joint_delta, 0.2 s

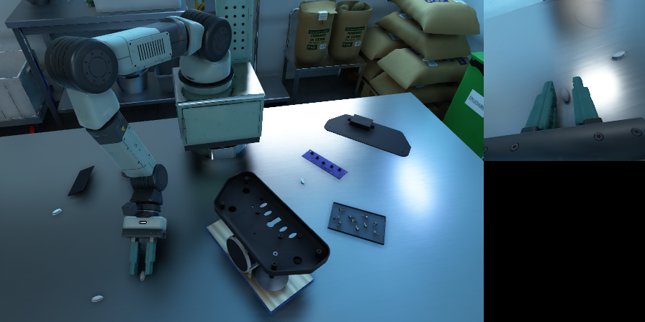R joints 47 74 11 120 157 68 -17, 457 -258 782, 86 -18 -48, -20 -98 0, 25. Camera 883 -114 1517, -70 16 -69, 20 98 2

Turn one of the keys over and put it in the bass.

R500500500500500500500483
